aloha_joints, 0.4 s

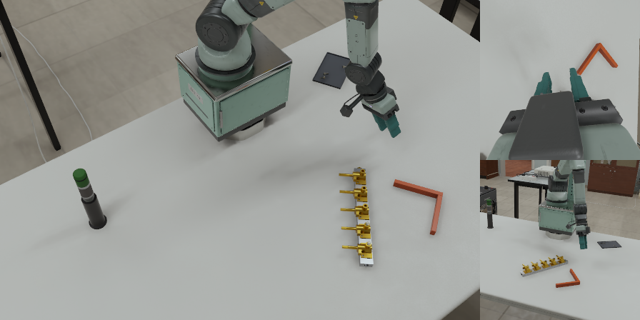R joints -34 41 6 128 15 -19 -65, 369 261 122, 39 28 -88, 92 -11 37, 38. Camera 962 -648 1276, -50 35 -79, 57 82 0
[-0.586, 0.724, 0.111, 2.241, 0.267, -0.328, -1.140, 0.41]

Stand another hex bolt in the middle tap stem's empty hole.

[-0.737, 0.742, 0.086, 2.294, 0.145, -0.461, -1.379, 0.41]
